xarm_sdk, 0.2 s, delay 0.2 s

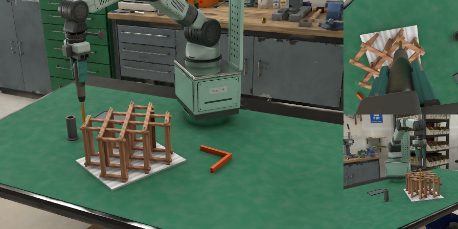R 553 259 349, 2 1 -100, 34 -94 0, 34. Camera 739 1894 896, -27 -88 -40, -95 31 -3
arm.set_servo_cartesian([553.4, 259.2, 349.4, -179.9, -1.2, 19.9])
arm.set_gripper_position(308)

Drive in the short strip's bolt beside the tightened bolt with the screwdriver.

arm.set_servo_cartesian([553.5, 259.3, 345.6, -179.9, -1.3, 19.9])
arm.set_gripper_position(0)
